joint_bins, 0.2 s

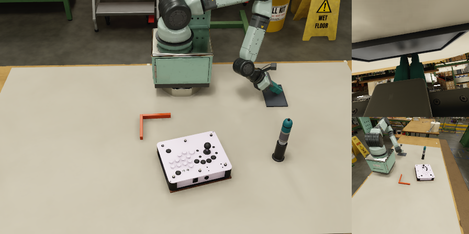R joints -102 75 -29 127 -16 -75 -152, 88 438 27, -3 79 -62, -100 -4 0, 6. Camera 1419 -57 1168, -71 2 -70, 2 100 0

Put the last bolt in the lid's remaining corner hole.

133 122 125 134 123 129 142 0
